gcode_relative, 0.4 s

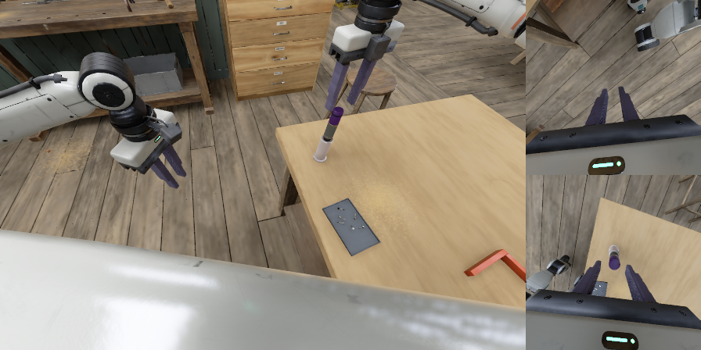R 598 -133 236, 0 -1 -100, 51 -86 1, 58. L 368 268 131, 0 0 -100, -98 17 0, 26. Base. Camera 139 10 545, 54 8 -84, 14 -99 0

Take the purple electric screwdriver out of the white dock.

T1 G91 G1 X-0.5 Y-3.4 Z-54.8
